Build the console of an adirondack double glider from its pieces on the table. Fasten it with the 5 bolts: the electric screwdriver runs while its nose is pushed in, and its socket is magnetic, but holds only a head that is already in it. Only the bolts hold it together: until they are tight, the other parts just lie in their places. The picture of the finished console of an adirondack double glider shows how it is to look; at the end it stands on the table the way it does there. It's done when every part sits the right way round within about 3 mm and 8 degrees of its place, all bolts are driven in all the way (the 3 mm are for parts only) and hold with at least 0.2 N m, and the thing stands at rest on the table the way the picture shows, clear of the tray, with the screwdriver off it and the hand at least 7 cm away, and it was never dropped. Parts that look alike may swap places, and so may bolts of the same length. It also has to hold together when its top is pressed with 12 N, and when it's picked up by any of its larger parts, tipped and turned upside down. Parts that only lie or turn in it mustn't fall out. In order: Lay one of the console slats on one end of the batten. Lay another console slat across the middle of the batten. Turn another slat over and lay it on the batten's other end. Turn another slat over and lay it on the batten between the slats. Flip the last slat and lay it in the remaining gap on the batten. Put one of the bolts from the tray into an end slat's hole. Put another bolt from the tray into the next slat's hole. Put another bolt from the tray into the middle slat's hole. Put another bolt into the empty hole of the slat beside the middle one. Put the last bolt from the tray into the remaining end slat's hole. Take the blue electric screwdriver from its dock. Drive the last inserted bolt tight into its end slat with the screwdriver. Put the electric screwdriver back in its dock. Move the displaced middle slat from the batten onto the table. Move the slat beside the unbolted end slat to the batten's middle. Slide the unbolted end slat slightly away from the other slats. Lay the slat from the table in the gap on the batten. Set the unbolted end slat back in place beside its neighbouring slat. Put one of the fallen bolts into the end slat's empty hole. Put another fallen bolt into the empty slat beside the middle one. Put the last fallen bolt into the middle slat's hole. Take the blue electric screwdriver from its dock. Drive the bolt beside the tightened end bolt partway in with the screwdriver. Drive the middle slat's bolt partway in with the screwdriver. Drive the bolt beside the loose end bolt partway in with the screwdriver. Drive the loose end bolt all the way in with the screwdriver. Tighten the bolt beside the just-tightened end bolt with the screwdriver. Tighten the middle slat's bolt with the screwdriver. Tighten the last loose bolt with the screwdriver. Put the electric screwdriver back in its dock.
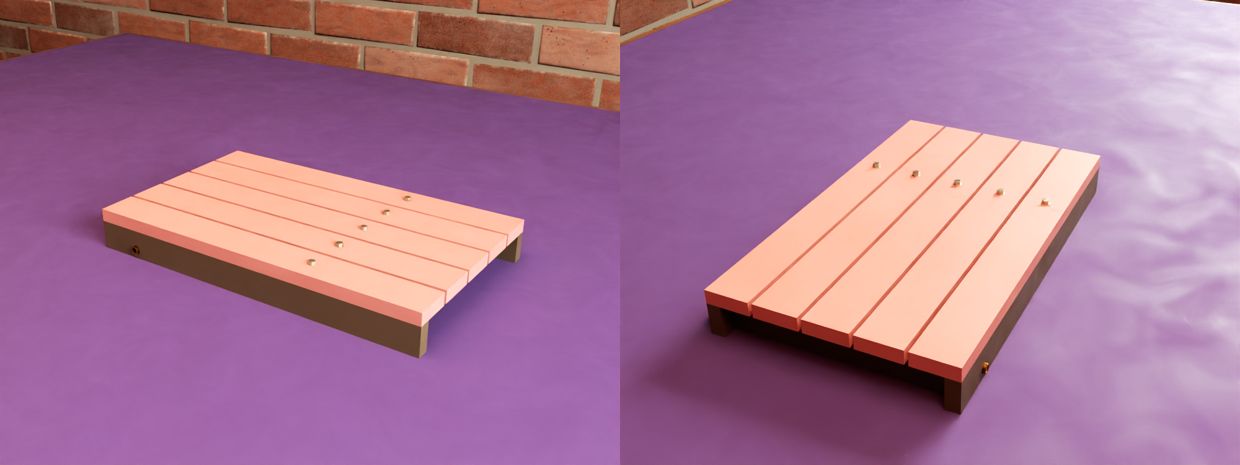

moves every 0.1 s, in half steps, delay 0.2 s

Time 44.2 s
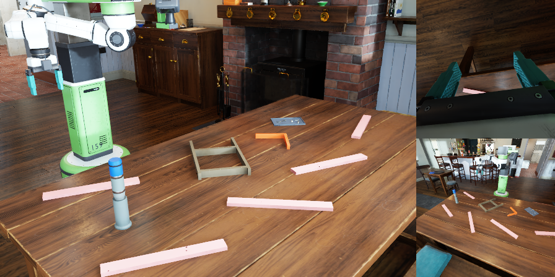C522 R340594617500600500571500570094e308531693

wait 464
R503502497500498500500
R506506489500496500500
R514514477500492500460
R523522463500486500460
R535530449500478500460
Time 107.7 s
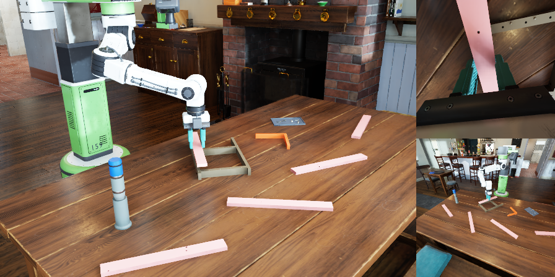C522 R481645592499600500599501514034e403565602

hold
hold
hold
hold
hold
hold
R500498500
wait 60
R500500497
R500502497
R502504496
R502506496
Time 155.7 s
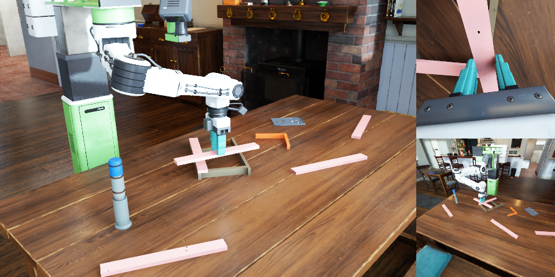C522 R501638562499600500547501412034e444557506

R497506556500438500500
R500508557500438500500
R500508557500440500500
R498508558500440500500
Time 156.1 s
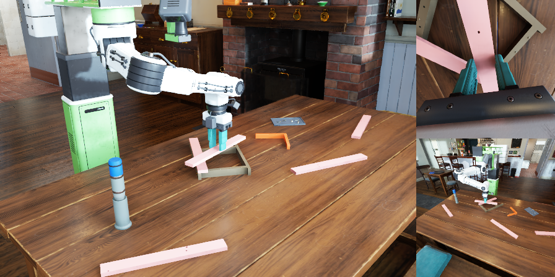C522 R500639574499600500582501442034e453557509

R500508557500440500500
R501510555500440500500
R502512550500448500500
R501514540500458500500
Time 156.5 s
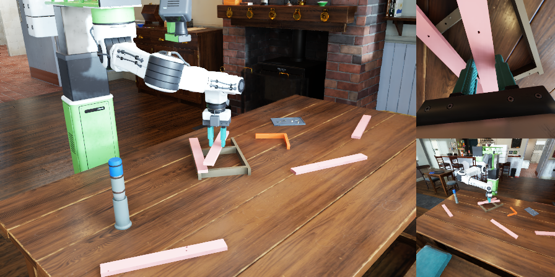C522 R500642587499600500599501484034e465558515

R500512527501472501500
R499510517501484501500
R500506508
hold
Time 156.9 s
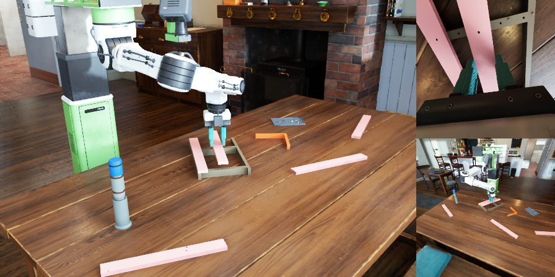C522 R500645594499600500599501512034e473559521

hold
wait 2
R500498500499498499500
hold
R500500500500500500500
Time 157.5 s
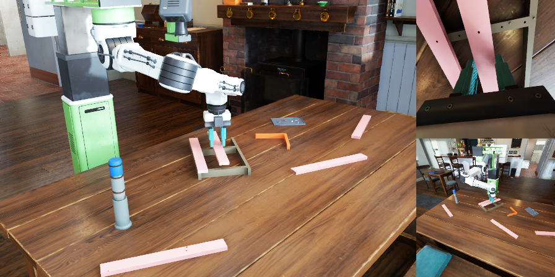C522 R500645595499600500599501513034e473560522

hold
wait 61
R499500499
R499504496
R499506496
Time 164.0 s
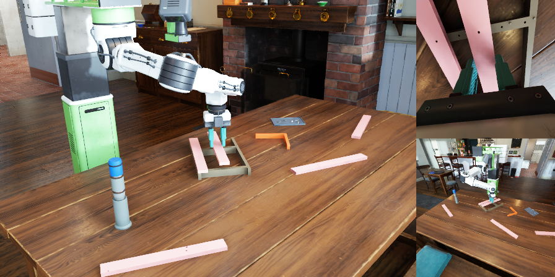C522 R500645595499600500599501514034e474560522

R499508496
R499508496
R500510497
R499510499
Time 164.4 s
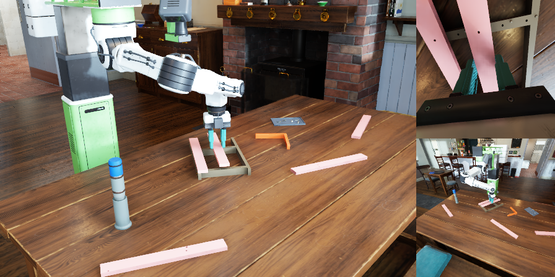C522 R500647594499600500599501514034e473561521

R500510500
R500510500
R501508501
R500506500
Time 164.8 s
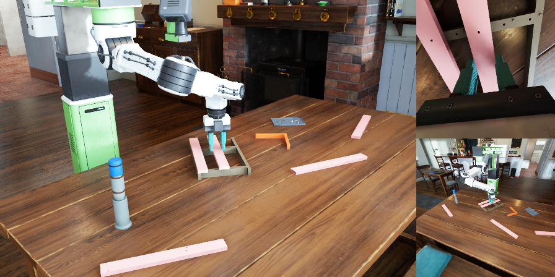C522 R500649593499600500599501514034e473562521

R500504500
R500498500
hold
hold
